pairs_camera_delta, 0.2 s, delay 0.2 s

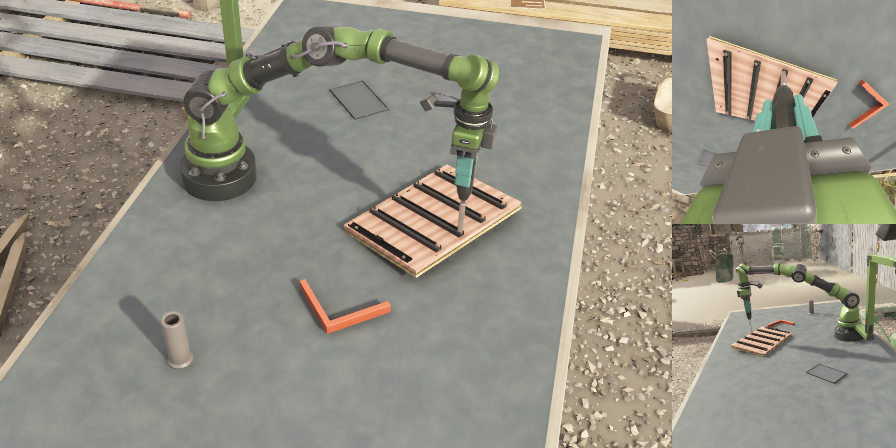R 247 -96 1629, 0 75 66, -36 62 -70, 30. Camera 1203, -2 -75 -66

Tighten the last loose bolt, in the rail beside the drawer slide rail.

position x=+0 y=-2 z=-1 rotation rx=+0.4 ry=+0.1 rz=-0.2 grip=-29
